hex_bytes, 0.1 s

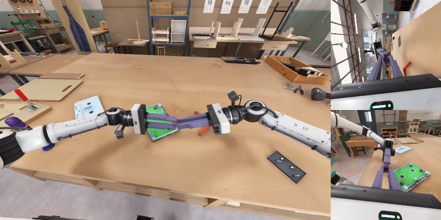R 60 350 292, -94 34 6, 13 17 98, 18. L 33 349 295, 99 0 -13, -2 99 -17, 29. Base. Camera 517, 0 68 73, 100 0 0

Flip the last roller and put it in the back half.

800800800800800800E61800800800800800800C6F800800800
